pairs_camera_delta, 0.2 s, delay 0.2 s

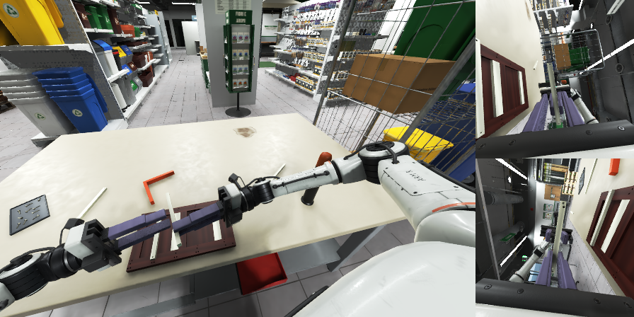R -147 175 399, -88 29 -37, 0 79 61, 12. L -195 161 416, 88 -29 37, 0 -79 -61, 34. Base. Head -28 38. Camera 526, 0 -79 -61

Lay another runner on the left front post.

R: position x=+0 y=+0 z=+0 grip=-11 | L: position x=+13 y=-4 z=+6 rotation rx=+0.0 ry=-0.3 rz=+0.4 | base forward=+0 left=+0 turn_left=+0.0
